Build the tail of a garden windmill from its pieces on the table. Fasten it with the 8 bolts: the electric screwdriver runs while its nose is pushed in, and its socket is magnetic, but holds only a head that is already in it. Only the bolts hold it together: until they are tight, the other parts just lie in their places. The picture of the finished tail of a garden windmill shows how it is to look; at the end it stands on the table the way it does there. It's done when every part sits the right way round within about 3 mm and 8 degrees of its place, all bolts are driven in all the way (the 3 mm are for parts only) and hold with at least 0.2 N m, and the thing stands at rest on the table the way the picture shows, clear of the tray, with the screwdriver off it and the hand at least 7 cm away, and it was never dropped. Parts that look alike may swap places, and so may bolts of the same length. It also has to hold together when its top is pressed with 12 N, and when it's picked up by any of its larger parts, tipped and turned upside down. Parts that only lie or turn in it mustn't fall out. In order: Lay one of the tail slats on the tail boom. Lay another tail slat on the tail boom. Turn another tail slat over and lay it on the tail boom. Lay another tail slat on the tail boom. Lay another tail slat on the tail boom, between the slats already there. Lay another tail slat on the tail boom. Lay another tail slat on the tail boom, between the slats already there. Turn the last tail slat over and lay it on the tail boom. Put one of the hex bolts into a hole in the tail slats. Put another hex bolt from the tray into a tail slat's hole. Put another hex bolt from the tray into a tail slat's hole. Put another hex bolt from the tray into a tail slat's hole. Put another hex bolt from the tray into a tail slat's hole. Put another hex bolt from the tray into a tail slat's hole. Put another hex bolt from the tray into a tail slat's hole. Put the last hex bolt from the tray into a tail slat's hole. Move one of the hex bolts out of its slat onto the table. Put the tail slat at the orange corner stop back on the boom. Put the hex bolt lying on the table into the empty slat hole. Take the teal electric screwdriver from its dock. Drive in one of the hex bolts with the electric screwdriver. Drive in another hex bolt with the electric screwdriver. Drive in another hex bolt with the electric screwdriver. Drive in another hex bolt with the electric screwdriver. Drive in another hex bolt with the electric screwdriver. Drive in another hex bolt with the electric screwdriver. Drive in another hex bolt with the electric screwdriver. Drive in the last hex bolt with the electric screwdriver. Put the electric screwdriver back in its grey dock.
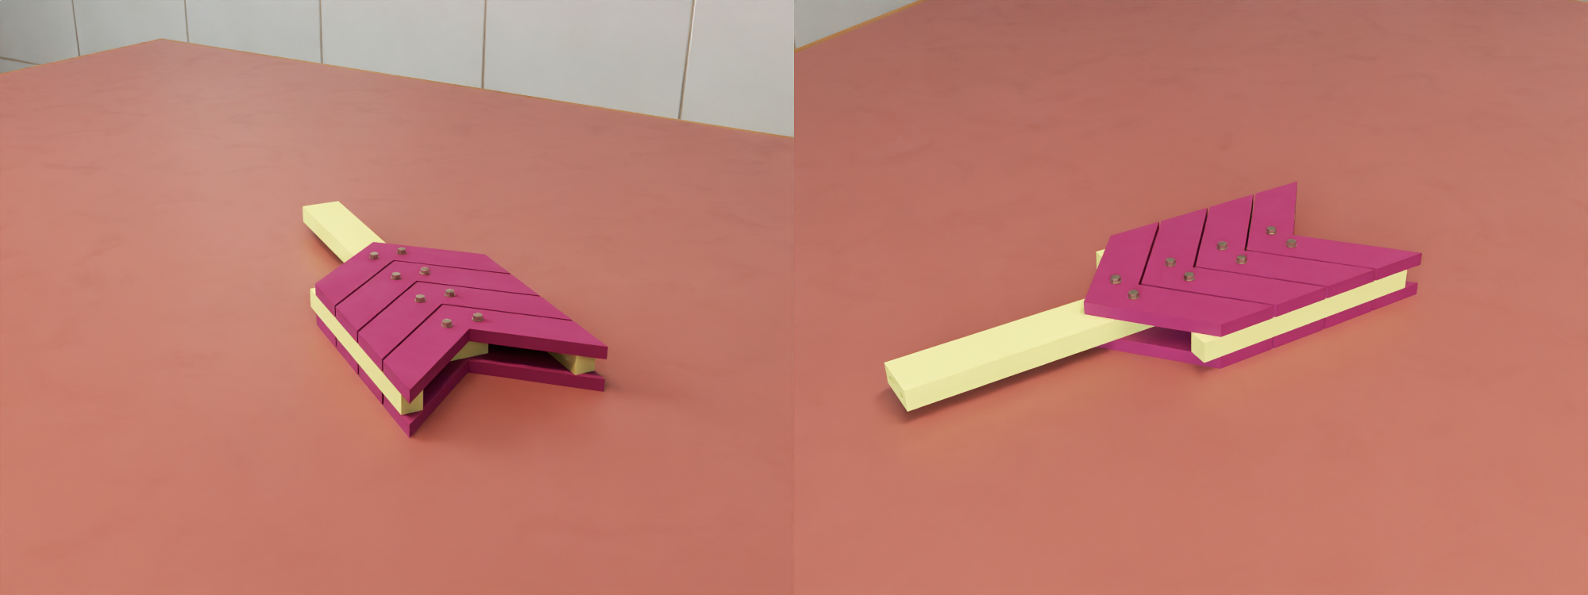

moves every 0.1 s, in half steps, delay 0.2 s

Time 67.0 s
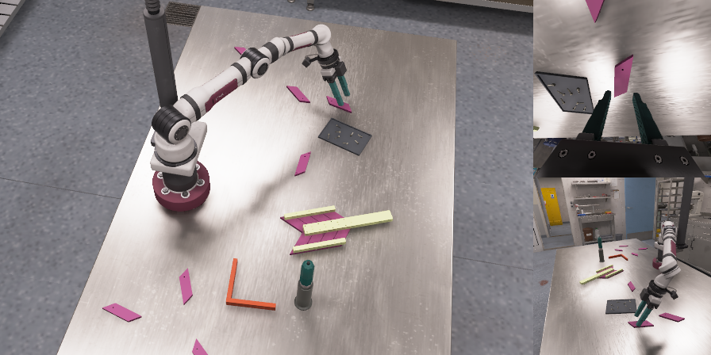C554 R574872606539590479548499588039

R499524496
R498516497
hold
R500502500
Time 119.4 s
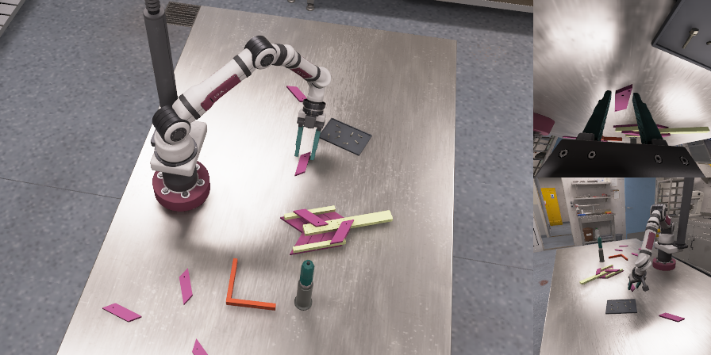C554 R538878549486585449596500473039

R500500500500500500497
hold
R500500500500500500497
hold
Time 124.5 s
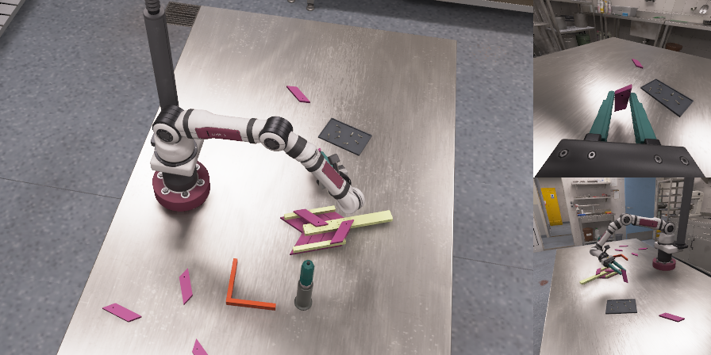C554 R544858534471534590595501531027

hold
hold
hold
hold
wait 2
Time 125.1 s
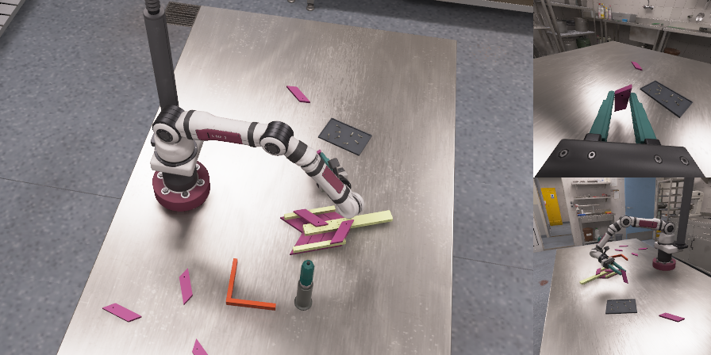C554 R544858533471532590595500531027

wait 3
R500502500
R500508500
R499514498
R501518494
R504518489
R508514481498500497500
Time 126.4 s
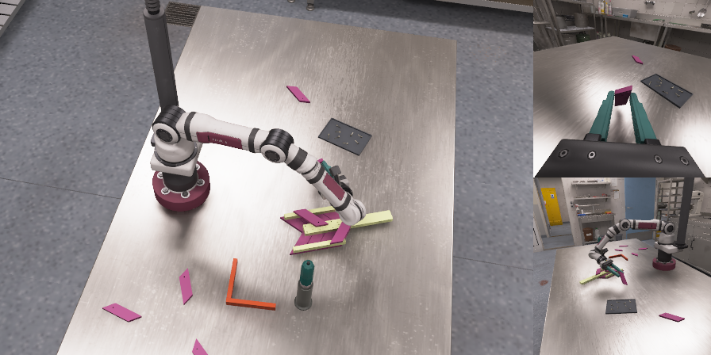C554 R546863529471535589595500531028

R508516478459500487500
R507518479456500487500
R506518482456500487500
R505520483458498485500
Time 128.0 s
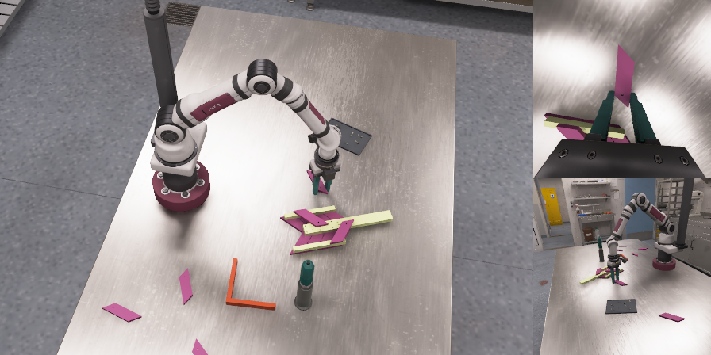C554 R550879517501600501595499531034

hold
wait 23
R498498507
R497498512
R494498515
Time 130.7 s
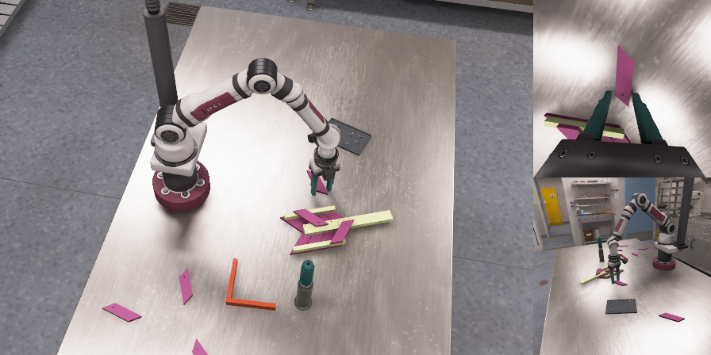C554 R550879517501600500595499531039

R494498518
R494498518
R494500518
R495500519
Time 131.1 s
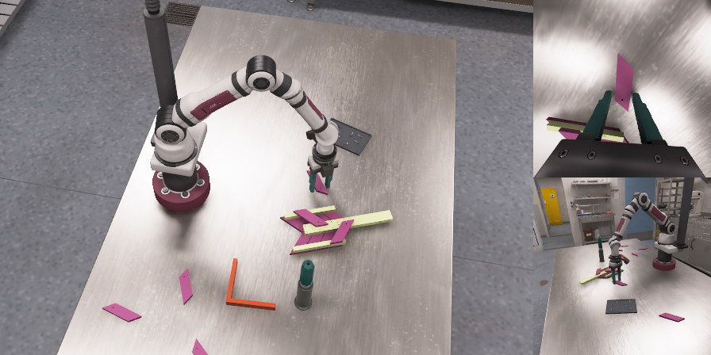C554 R548879520501600500595499531039

R495500519
R495500519
R495498519
R497498515
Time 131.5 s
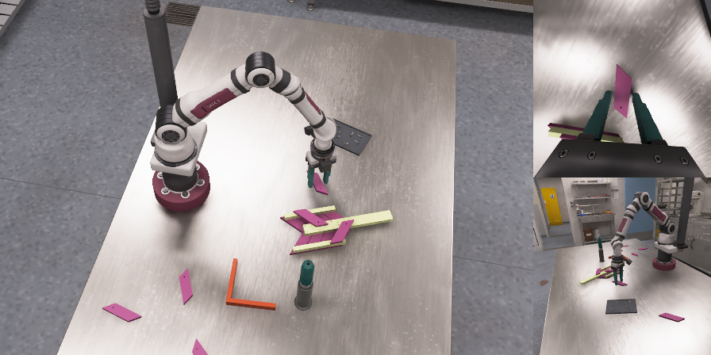C554 R547879525501600500595499531039

R497498510
hold
hold
R498500501500500500495
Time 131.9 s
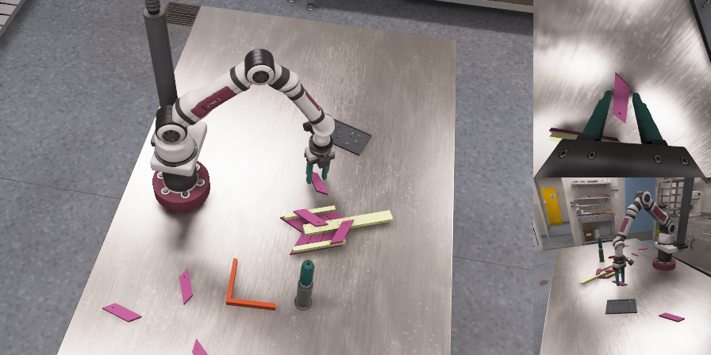C554 R547879527501600500595499531039

hold
hold
R502500499500498500495
hold
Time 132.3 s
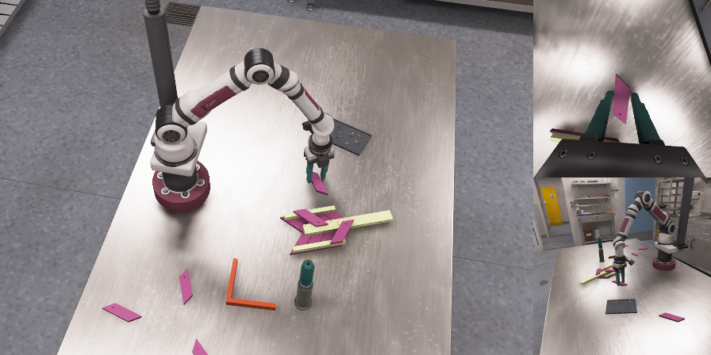C554 R546879528501600500595499531034

R500500500500500500495
hold
R500500500500500500495
hold
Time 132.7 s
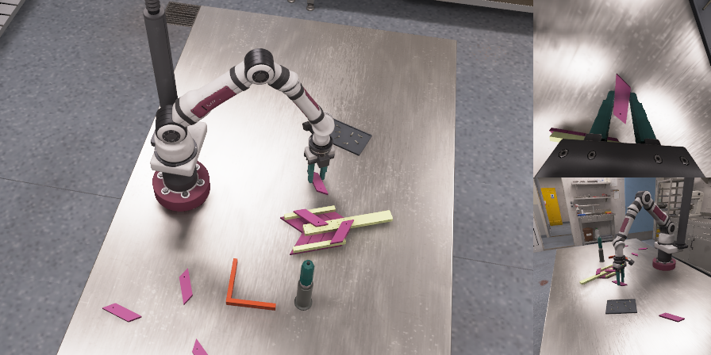C554 R546878528501600500595499532027

R500500500500500500495
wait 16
R500494500
R502480496500498500500
R503462488500492500500
R506444472500484500500
R510436458500478500500
R516436443500472500500
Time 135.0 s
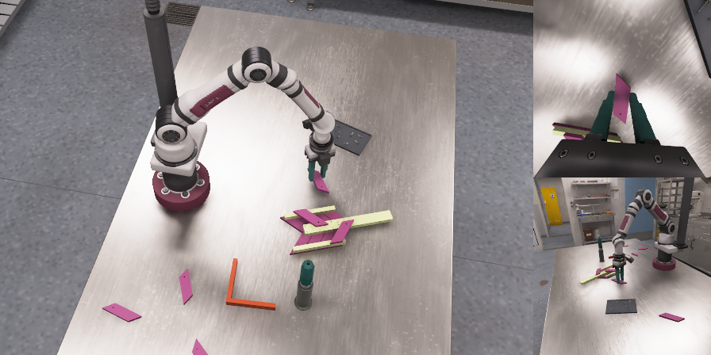C554 R547874526501600500594499534027

R522448428498466501500
R525470419498462501500
R525498416498462501500
R524524422499464498500
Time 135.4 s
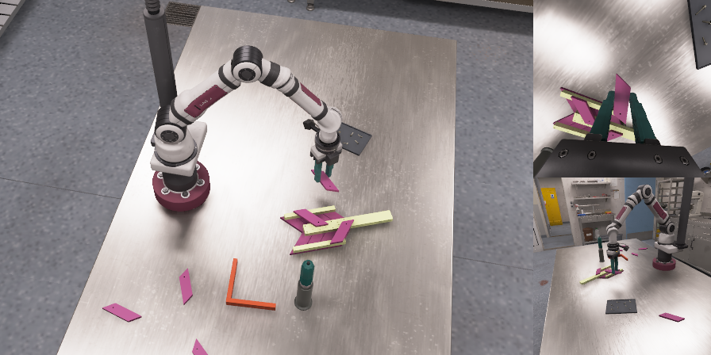C554 R550861515501600501585498553027

R520542433498468497500
R514548450496474498500
R509540470497484500500
R504522486
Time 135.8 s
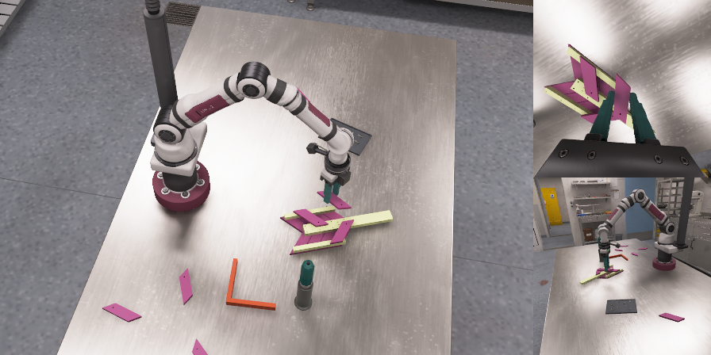C554 R555864499501600501568498573027

hold
hold
hold
hold
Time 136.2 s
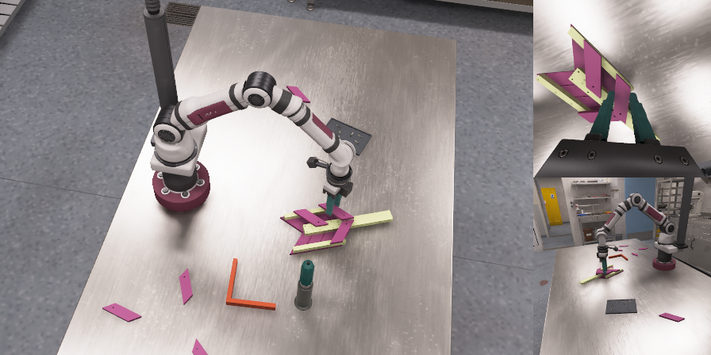C554 R556870495501600500563499578027

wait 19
R501502502
R501504504
R499506506
R500510503
R500510500
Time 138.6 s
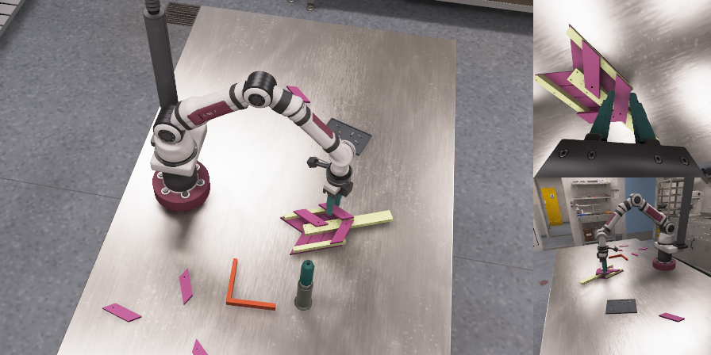C554 R556870495501600500563499578027

R502506499
R502504499
R500504497
R500504497
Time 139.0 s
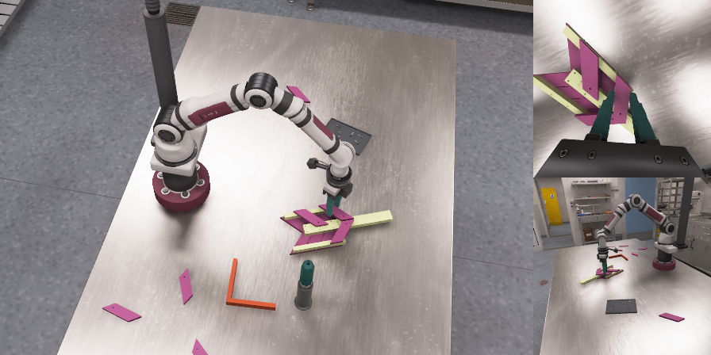C554 R556872495501600500563499578027

R502502499
hold
R500500500500500500515
R500500500500500500507
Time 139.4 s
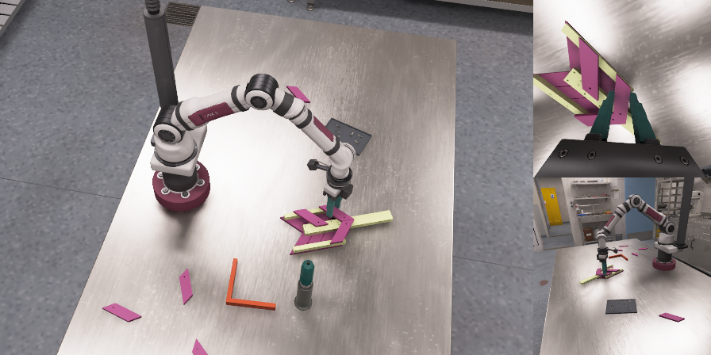C554 R556873495501600500563499578027

hold
hold
hold
hold
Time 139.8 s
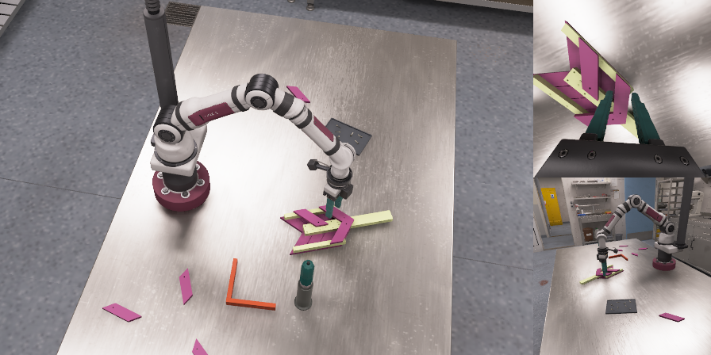C554 R556873495501600500563499578034

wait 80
R499494498
R493488495500500500505
R480484485500504500500
R468482472500510500500
R452482459500514500500
R438486448500516500500
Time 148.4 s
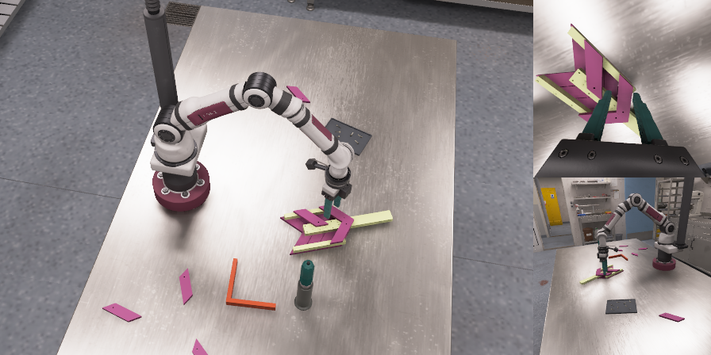C554 R554871493501600500563499577039

R428488442501516502500
R421492440500516503500
R420496441500516503500
R419498444500516503500
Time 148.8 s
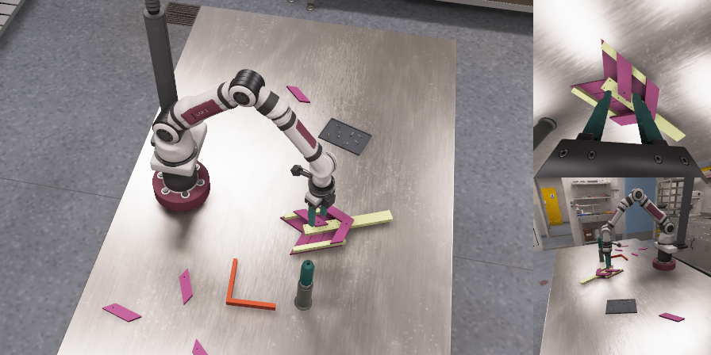C554 R542867483502600501572498570039

R413498446500514503500
R409498444497514502500
R411498443497514502500
R411496443500514503500
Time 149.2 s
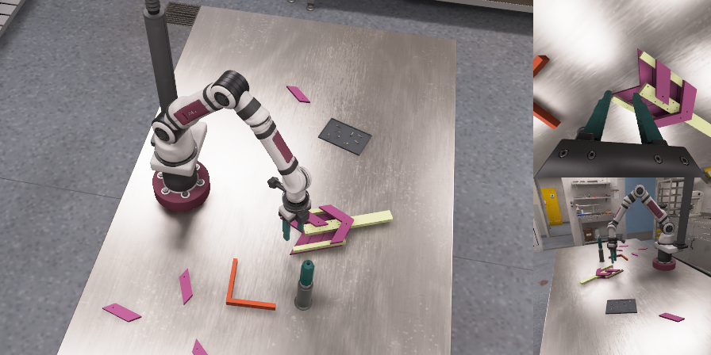C554 R524866471502600501579498561039

R409500444500514503500
R409506447498514504500
R408506448498516504500
R406502453498516504500
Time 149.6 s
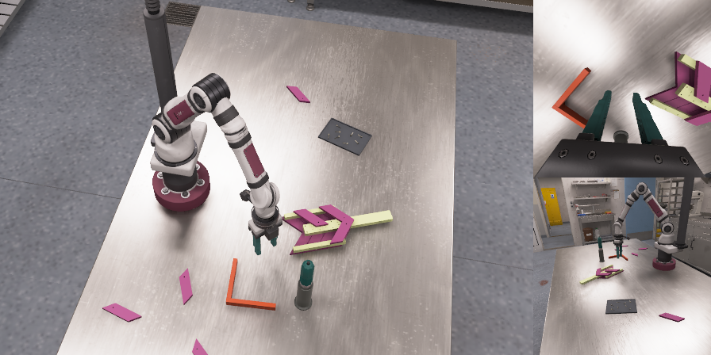C554 R505866458502600501585497552039

R407502457498514504500
R408506458500514503500
R407510457500516503500
R405512455498518504500
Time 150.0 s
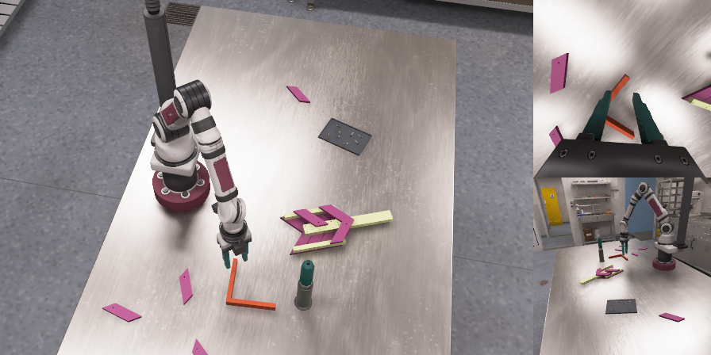C554 R485867448502600501590498543039

R408516458498518504500
R413518465498518504500
R428518471498516504500
R447516478498512504500
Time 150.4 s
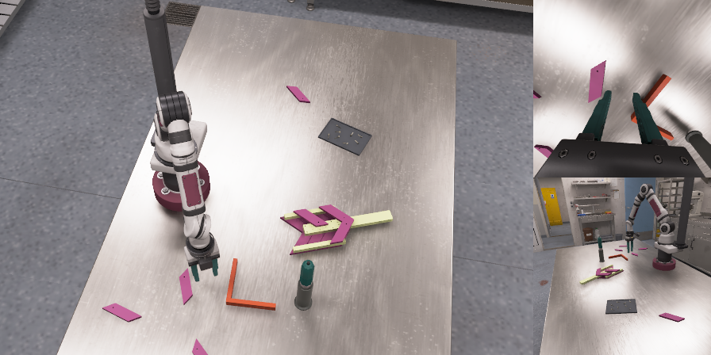C554 R465869439502600501595498531039

R470510488
R491504495498502501500
R499500498
hold
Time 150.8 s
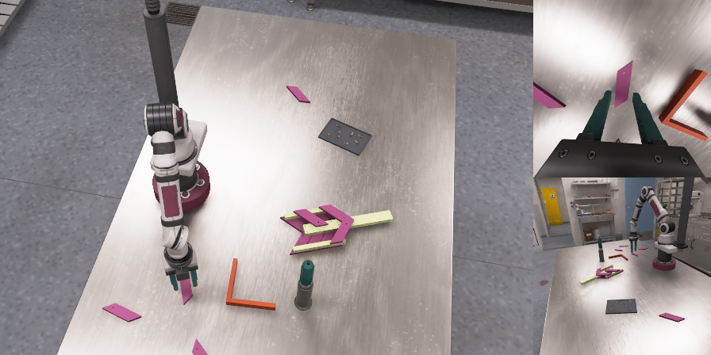C554 R453873435501600500598499522039

hold
hold
hold
hold
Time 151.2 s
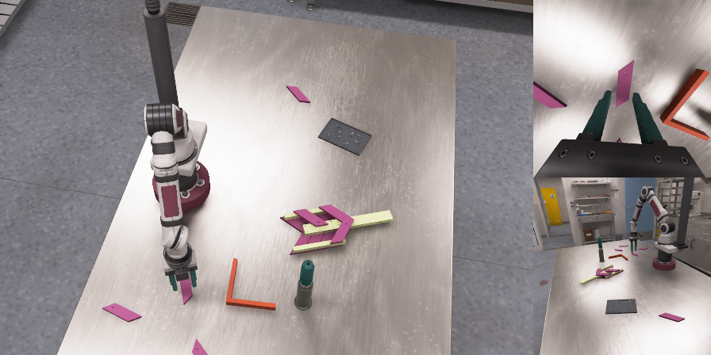C554 R453873435501600500598500522039

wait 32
R500502500
R503516500
R504530502
R504530502
R504520502
R503510500
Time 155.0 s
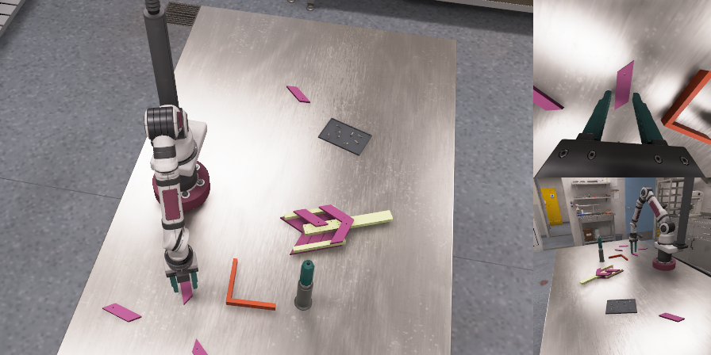C554 R454876435500600500598500522039

hold
hold
R498500501500500500495
hold
hold
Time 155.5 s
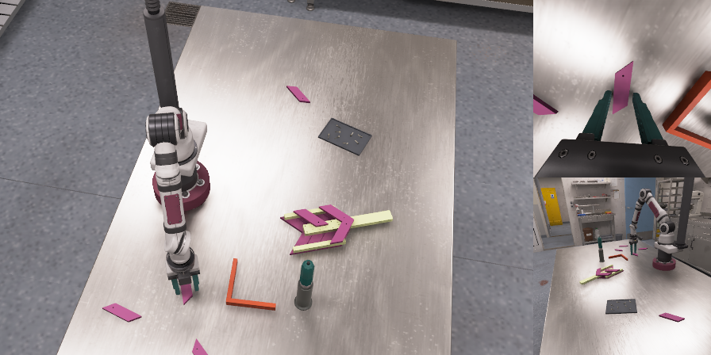C554 R454879435501600500598500522039

R500500500500500500504
R500500500500500500504
R500500500500500500504
R500500500500500500504
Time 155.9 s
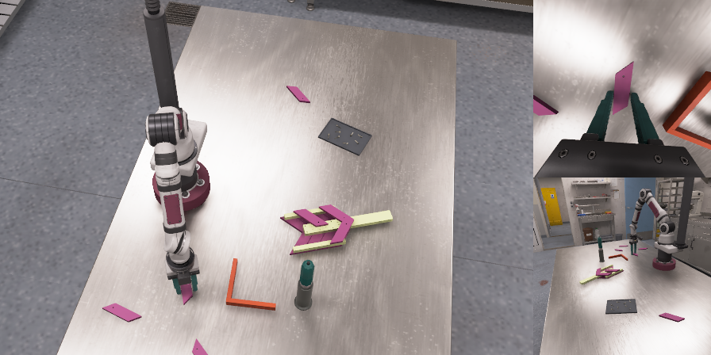C554 R454879435501600500598500522028

hold
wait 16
R502498499
R508490501500502500500
R518482503500506500500
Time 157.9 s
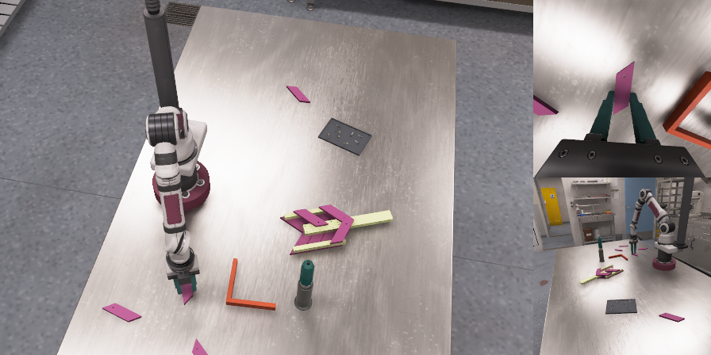C554 R454879435501600500598500522027

R537474511500512500500
R558470518502516499500
R575472527502520499500
R587478535502522499500
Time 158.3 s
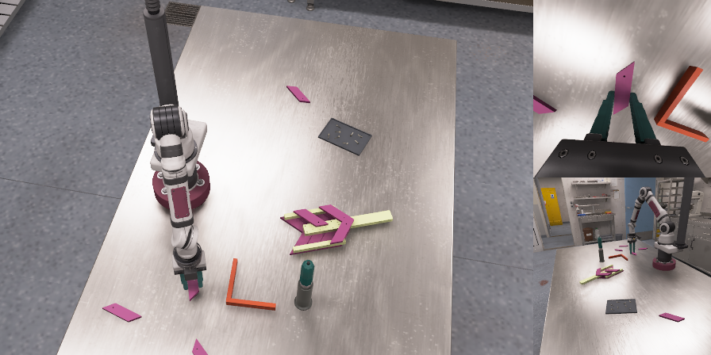C554 R460874437500600499599500516027

R594482537502522499500
R598484539500522497500
R598488542500520497500
R596490543502520496500
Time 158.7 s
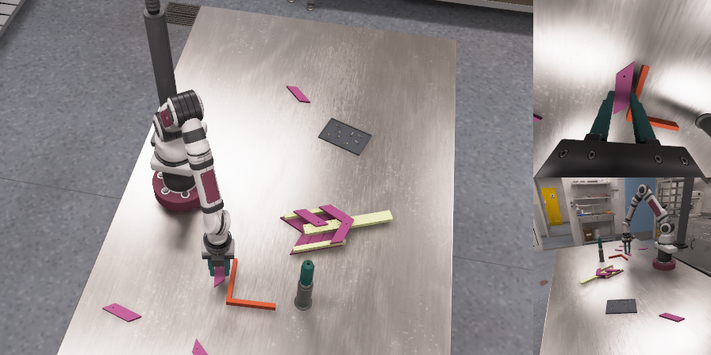C554 R479870444499600499600501499027

R596492543502520496500
R593494543502520496500
R593498543503520498500
R596500543503520498500
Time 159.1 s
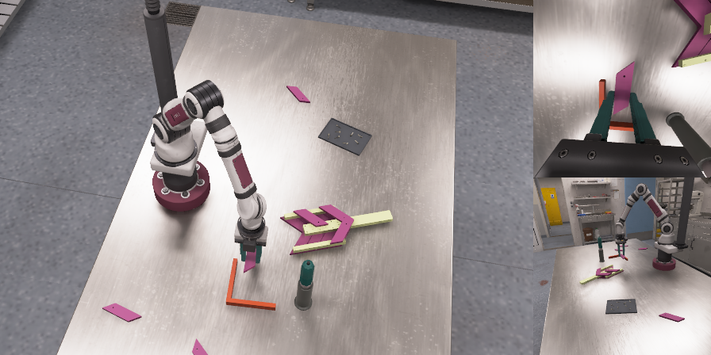C554 R499867453499600499599501485027

R598502542500522497500
R597504541500522497500
R594506540500522497500
R591510540500522497500
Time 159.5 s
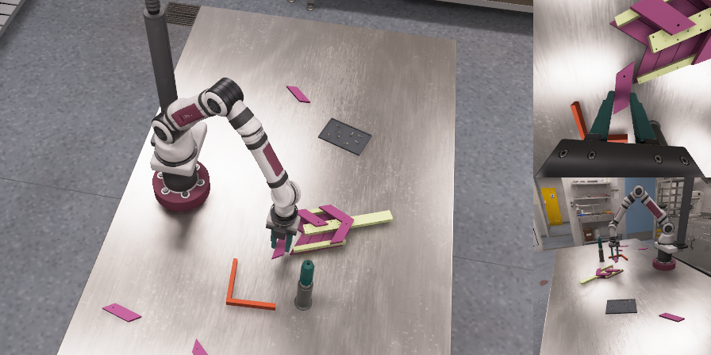C554 R520867462499600499595501469027

R577510536502520496500
R557508529502516496500
R533504519500510497500
R513502507
